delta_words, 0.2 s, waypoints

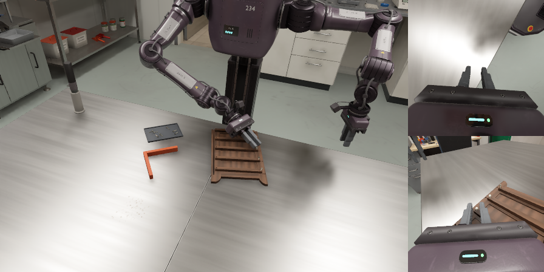R 231 690 874, 63 40 -67, -73 -1 -69, 16. L 558 642 850, 0 100 -1, 3 1 100, 24. Base. Camera 1490, 3 60 80, 100 -4 0

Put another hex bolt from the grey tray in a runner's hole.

R left 5 up 14 away 5 tipaway 1 L right 0 B500500500
